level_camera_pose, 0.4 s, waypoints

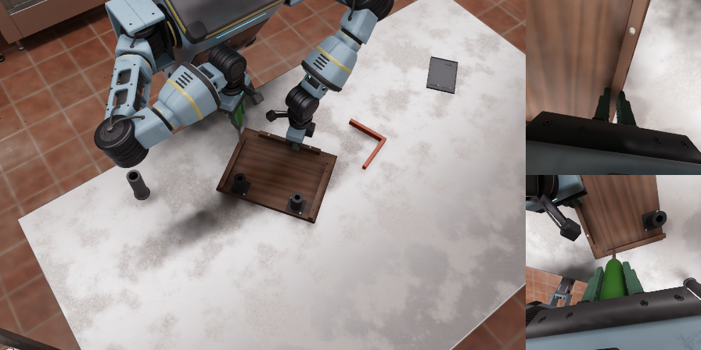R -61 1014 749, 8 100 -1, -42 3 -91, 33. L 116 1168 755, 1 100 0, 35 0 94, 12. Base. Camera 1961, 1 88 48, 100 -1 0
R485753437508600499458503409033 L529792439501600500535500594012 B500500500

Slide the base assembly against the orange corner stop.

R485753437508600499458503409000 L529792439501600500534500594000
